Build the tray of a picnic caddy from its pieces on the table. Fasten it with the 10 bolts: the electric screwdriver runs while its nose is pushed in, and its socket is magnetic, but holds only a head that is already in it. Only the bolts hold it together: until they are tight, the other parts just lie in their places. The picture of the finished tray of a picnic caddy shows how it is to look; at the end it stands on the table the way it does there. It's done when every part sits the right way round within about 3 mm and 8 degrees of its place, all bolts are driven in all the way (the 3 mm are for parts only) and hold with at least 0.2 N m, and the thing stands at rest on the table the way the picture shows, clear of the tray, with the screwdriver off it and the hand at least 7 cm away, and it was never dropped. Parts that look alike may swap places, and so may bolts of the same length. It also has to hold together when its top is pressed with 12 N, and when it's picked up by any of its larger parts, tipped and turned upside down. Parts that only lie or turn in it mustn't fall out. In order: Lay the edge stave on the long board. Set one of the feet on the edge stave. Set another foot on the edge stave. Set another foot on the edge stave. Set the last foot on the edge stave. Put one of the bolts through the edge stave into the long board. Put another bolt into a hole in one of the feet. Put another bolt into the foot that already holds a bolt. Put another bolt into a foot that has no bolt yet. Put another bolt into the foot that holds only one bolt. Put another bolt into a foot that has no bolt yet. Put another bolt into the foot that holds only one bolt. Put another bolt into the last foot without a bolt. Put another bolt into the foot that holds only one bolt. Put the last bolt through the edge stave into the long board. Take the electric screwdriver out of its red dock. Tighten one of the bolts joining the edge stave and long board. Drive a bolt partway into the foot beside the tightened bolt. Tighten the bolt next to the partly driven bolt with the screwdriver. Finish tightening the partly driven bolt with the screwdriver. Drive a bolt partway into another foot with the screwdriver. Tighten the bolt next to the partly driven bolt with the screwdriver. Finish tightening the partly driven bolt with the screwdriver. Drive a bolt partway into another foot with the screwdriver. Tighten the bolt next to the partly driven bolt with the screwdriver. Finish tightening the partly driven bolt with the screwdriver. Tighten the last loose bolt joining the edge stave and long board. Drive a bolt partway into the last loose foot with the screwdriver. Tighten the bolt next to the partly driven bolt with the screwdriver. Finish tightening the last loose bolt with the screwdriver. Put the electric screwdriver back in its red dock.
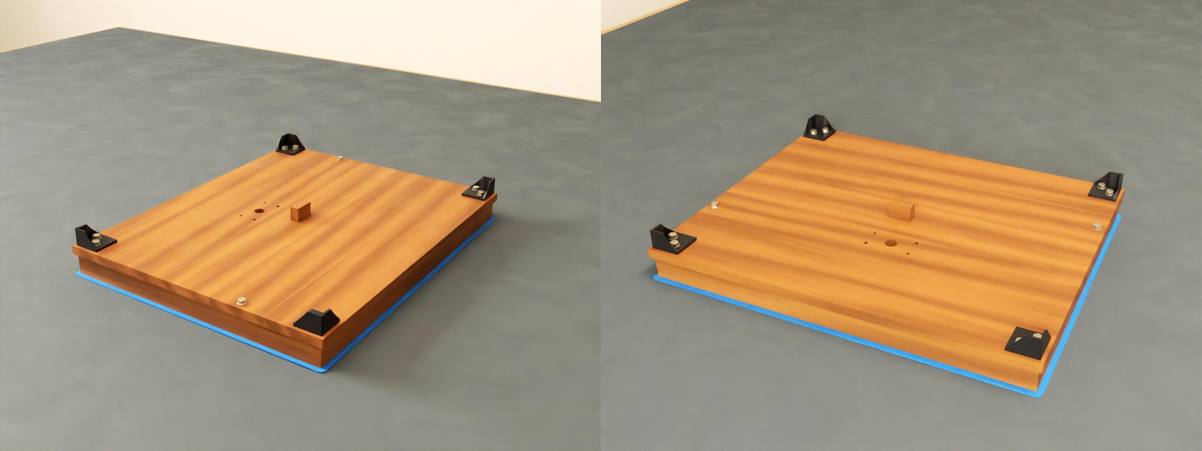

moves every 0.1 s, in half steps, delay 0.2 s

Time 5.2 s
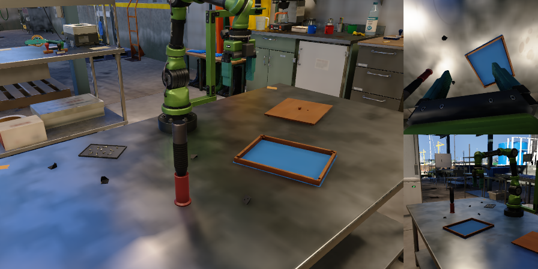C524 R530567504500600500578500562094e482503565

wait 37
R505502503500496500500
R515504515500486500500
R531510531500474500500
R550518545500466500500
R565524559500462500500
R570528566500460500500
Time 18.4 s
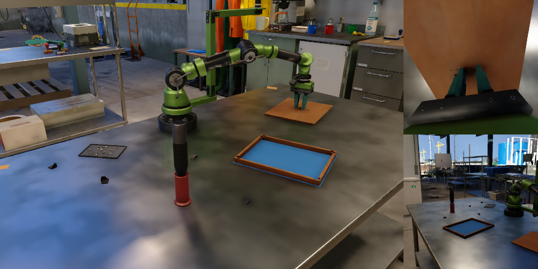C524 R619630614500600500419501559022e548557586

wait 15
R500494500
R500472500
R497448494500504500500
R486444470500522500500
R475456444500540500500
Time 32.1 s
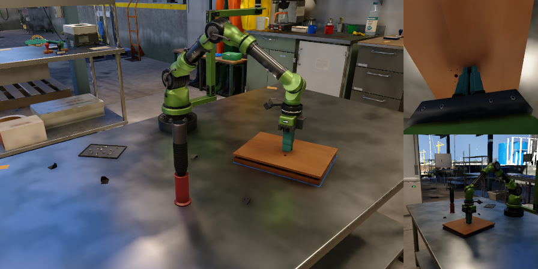C524 R573625495499600498556502583007e516529533

R492500500502504500500
R496500499502500500500
R500500500502498500500
R498500498502500502500
R493500497502502500500
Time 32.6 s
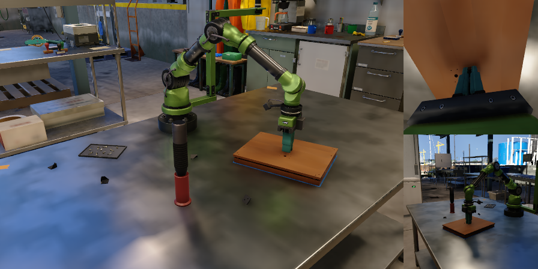C524 R573625495500600499556501583007e515529532

R496500499502500500500
R498502502502498502500
R496502503500500502500
R494502501500502502500
hold
R496502501500500502500
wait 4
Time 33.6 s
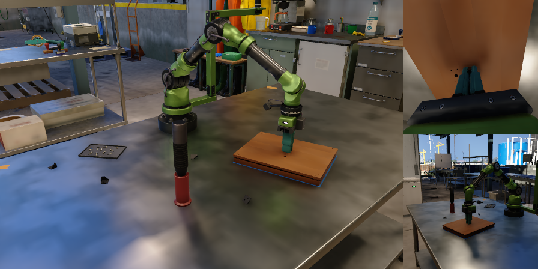C524 R573625495500600499556500583007e515530532

hold
hold
R496504501
R498506500
R500508500
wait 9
R500504500
R500498502502496500500
R499494504504496499500
R494494499504502501500
R491498498502504502500
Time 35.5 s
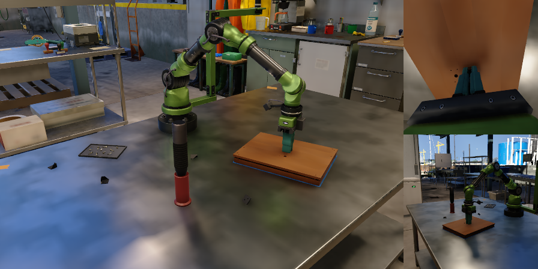C524 R573625495500600499555501583007e516530532

R498500498502500502500
R500500498502496502500
R494500499500500502500
R492500500500504500500
R496500503500500500500
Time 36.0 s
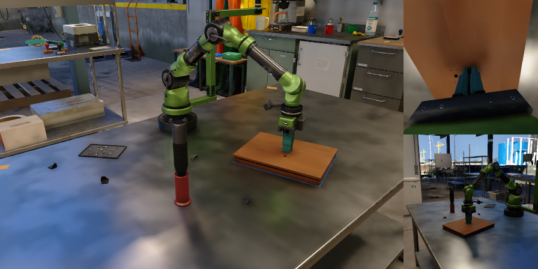C524 R573625495500600501555500583007e515530531

R499500504500496502500
R494500501500500502500
R492502500502504502500
R498502498502500502500
R500502500502496502500
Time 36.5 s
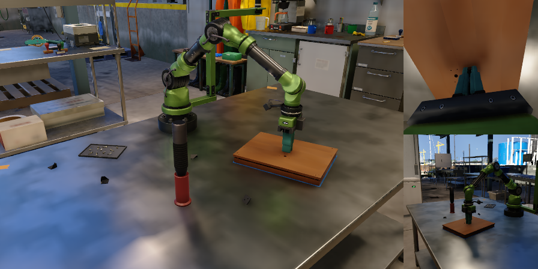C524 R573625495500600500555500583007e516530532

R496502499500500502500
R492502500500504500500
R496504503500500500500
R501504504502496502500
R498506502502498502500
